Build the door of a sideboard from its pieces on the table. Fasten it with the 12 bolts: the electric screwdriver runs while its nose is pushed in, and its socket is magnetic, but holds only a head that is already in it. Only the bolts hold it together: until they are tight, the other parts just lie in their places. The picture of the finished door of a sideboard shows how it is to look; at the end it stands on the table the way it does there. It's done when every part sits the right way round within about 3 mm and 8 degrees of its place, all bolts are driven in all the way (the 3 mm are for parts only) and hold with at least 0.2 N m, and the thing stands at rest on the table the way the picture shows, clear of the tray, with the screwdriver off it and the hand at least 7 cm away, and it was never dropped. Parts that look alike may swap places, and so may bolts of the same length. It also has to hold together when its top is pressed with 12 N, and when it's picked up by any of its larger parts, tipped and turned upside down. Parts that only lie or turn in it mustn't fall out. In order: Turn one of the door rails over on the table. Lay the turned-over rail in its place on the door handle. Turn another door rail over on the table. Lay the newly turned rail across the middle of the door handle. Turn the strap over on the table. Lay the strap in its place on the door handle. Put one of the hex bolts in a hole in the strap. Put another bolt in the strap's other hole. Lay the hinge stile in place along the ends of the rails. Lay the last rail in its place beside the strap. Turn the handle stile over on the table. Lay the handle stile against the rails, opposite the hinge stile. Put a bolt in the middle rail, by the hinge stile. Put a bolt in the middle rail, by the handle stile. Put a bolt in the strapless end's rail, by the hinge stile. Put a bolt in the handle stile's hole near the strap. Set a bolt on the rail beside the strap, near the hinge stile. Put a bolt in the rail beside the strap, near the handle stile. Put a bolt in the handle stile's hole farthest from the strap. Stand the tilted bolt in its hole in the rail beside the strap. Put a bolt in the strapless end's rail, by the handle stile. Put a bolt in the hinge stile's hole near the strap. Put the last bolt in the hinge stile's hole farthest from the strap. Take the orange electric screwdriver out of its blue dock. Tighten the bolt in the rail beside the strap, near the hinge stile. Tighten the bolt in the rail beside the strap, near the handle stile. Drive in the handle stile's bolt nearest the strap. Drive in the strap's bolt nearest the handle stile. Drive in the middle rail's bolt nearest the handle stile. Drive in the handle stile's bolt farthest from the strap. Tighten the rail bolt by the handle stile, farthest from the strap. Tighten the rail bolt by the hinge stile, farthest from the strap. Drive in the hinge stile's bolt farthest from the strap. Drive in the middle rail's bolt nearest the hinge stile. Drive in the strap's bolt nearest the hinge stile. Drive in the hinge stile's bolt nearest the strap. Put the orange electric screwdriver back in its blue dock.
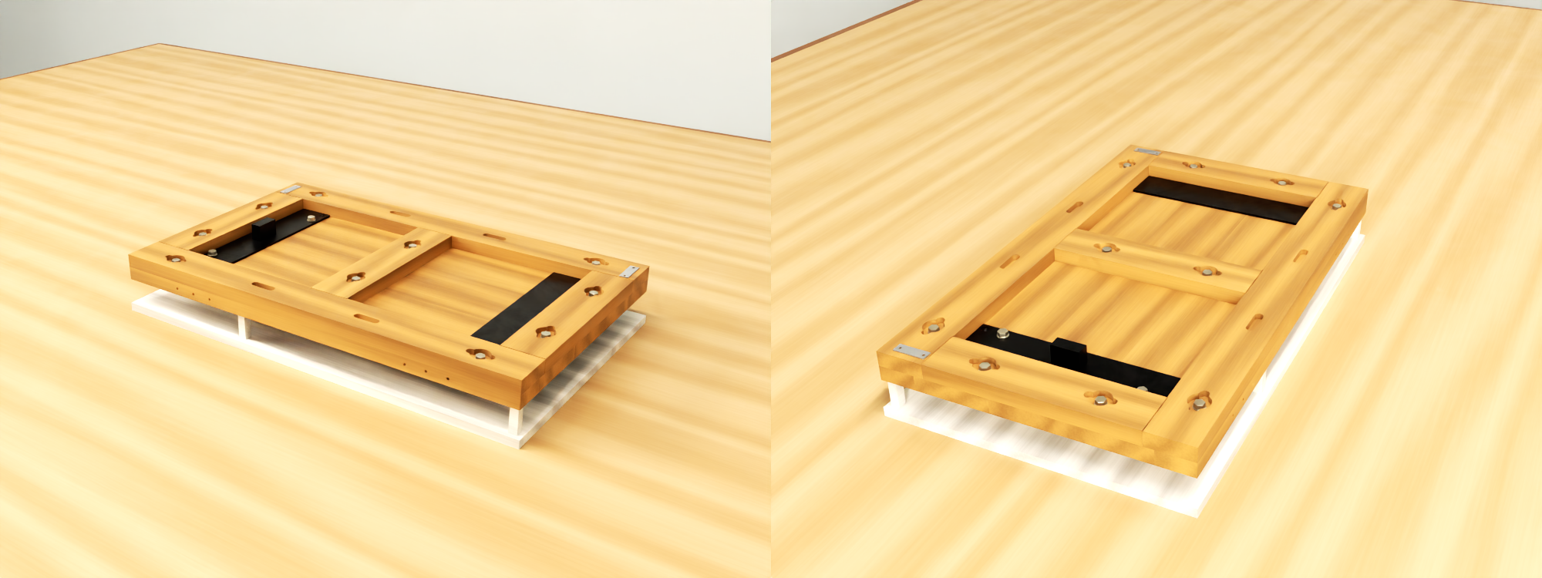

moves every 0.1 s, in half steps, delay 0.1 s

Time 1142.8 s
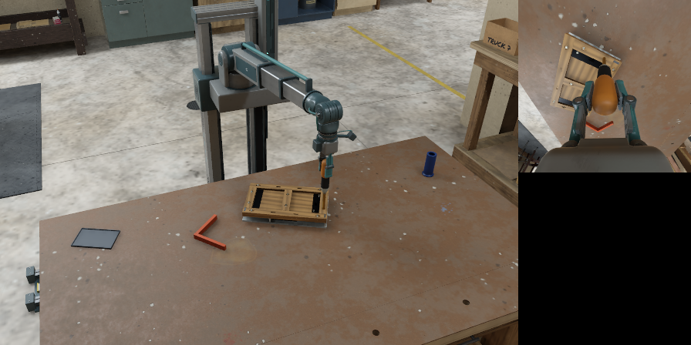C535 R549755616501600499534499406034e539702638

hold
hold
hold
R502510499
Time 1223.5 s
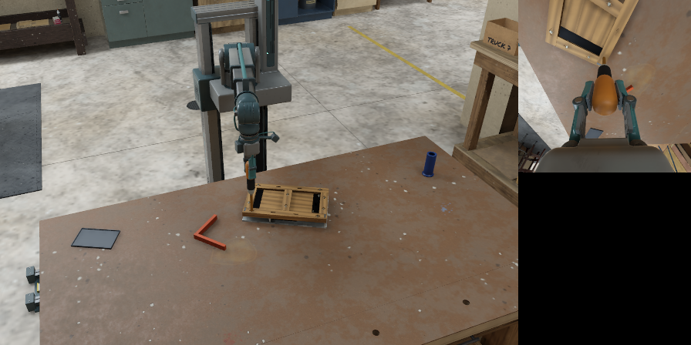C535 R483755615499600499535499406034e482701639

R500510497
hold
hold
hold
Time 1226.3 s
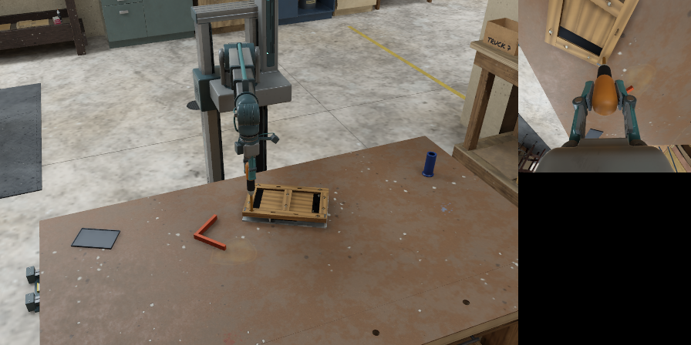C535 R483755614500600499535499406034e481702639

hold
hold
R502510499
hold
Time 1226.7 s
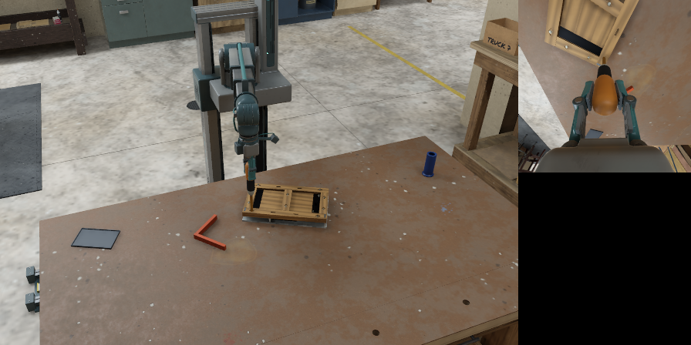C535 R483756614500600499535499406034e481702639

hold
R500508500
hold
R500508500
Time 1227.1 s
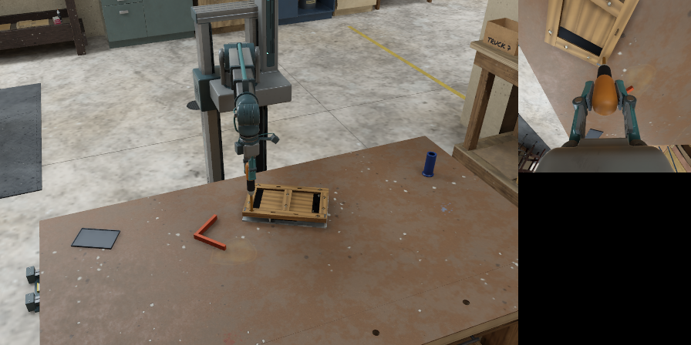C535 R483756614500600499535499406034e481702639

hold
hold
hold
hold
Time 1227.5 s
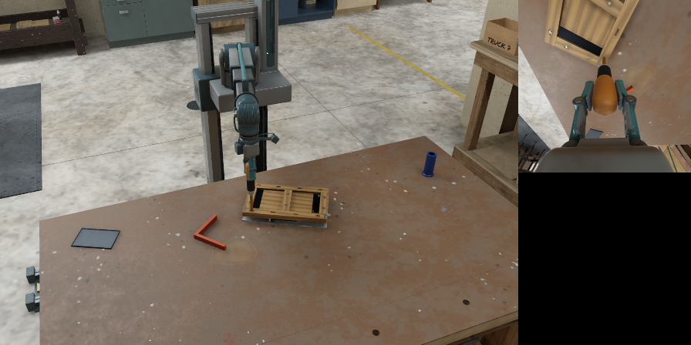C535 R483756614500600499535499406034e481702639

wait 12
R502502499
R502478499
R501456502
R499458508
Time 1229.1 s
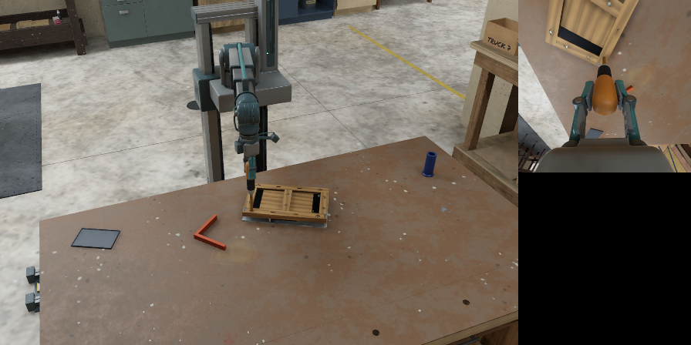C535 R483753614500600499535499406034e481700639

R495468522
R490488540
R486498551
R487500556
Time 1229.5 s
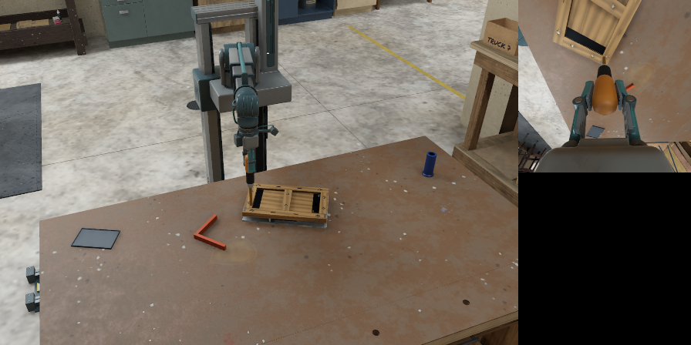C535 R482750620500600499535499406034e480697644

R489502549
R495500531501500502500
hold
hold
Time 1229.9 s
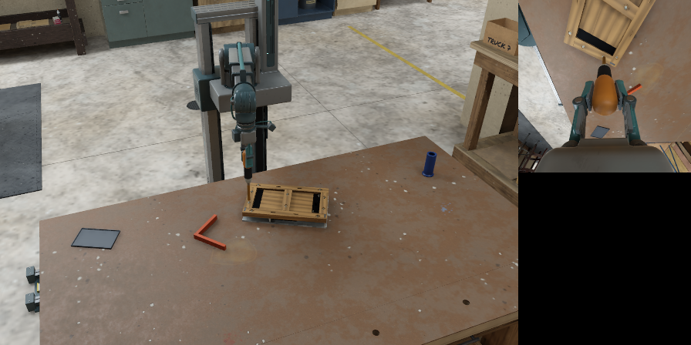C535 R481750626499600499535499406034e479697650

hold
hold
hold
hold
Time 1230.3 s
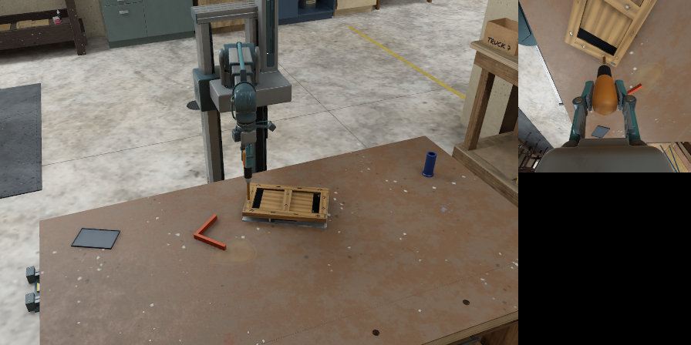C535 R481750626499600499535500406034e479697650

hold
hold
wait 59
R500504503
R498510504499500498500
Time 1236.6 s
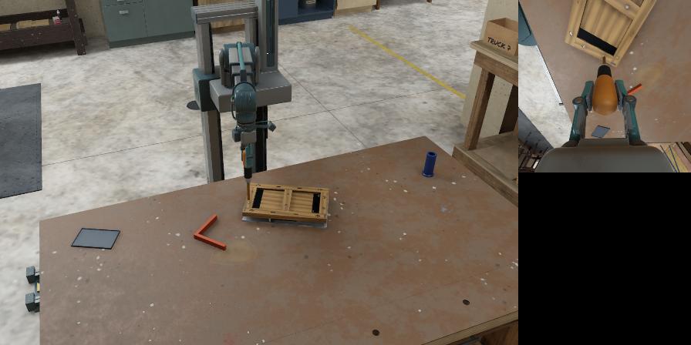C535 R481750626499600499535500406034e479697650

R498512504
R498510504
R498508501
R500506500
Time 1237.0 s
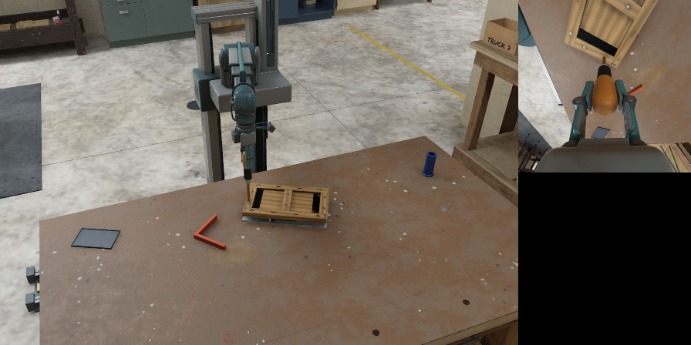C535 R480752627500600499535499406034e479699651

R500506500
R502506499
R500510500
R500514500
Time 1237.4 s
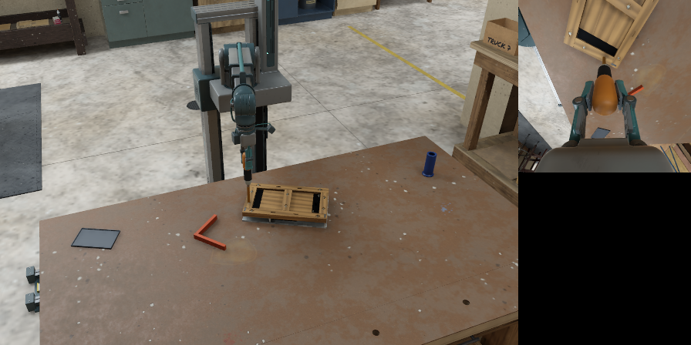C535 R480753627500600499535499406034e479700651

R500516500
R502516499
R500514500
hold
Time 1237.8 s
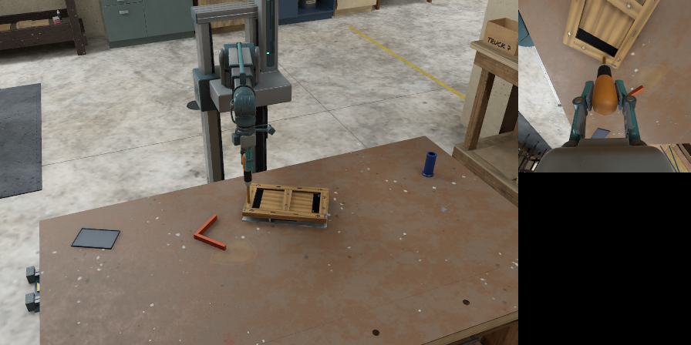C535 R480754627500600499535499406034e479701651

hold
hold
hold
hold
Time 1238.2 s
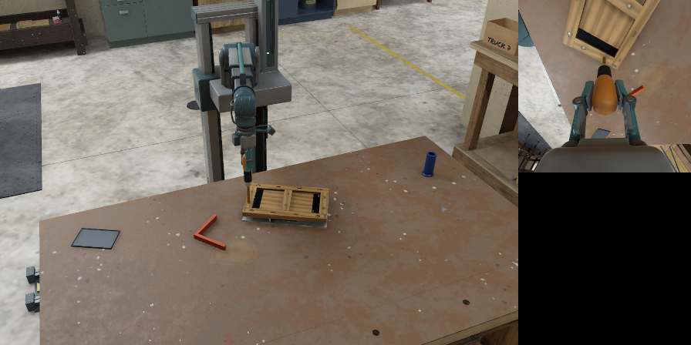C535 R480755627500600499535499406034e479701651

R500508500
hold
hold
R500508500
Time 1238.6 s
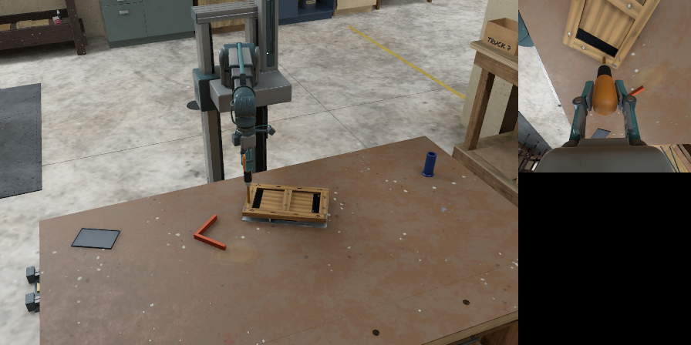C535 R480755627500600499535499406034e479701651

hold
hold
hold
hold
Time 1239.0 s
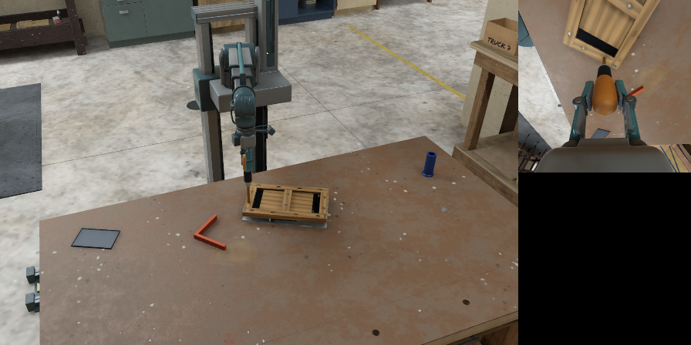C535 R480755627500600499535499406034e479701651

hold
hold
R500508500
hold
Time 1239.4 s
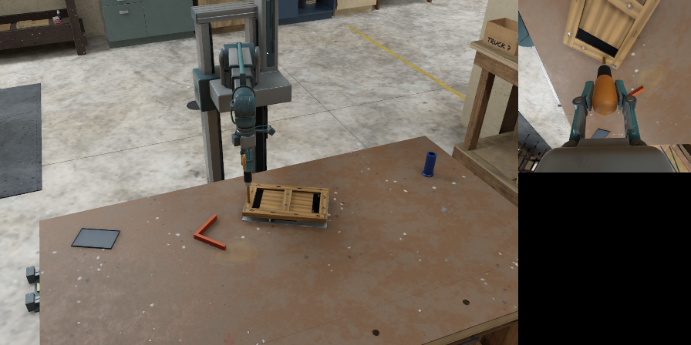C535 R480755627500600499535499406034e479701651

R500510500
hold
hold
hold
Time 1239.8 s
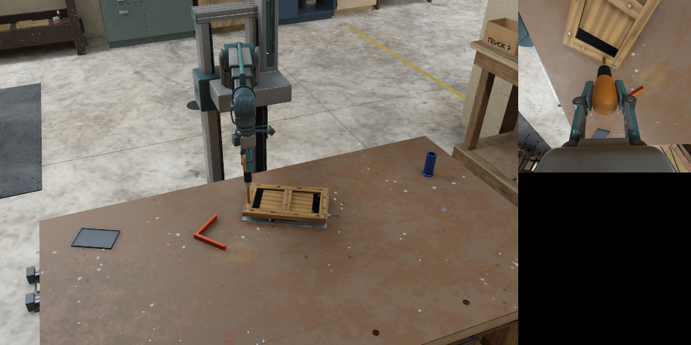C535 R480755627500600499535499406034e479702651

hold
hold
R498508501
hold
